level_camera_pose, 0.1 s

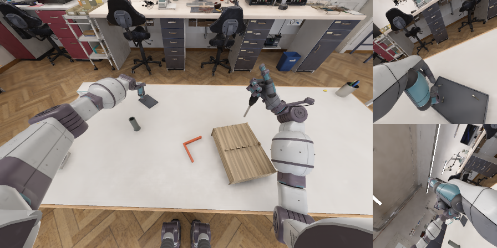R 259 339 442, -95 -26 -15, -11 -15 98, 0, tips 86 116 98, 31 46 90, 7 37 75. L -358 702 798, 8 100 1, 17 -1 -99, 1, tips 24 -42 133, 27 -74 135, 9 -54 93. Base. Camera 727, 0 81 59, 100 0 0
R565585361405474485489485598000t500500500i500500500m500500500 L411676450508600501517499401001t500500500i500500500m500500500 B500500500

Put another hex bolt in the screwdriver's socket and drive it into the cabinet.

R565584360405474485489485598000t497502501i500500495m501504498 L411675450509600501517500401001
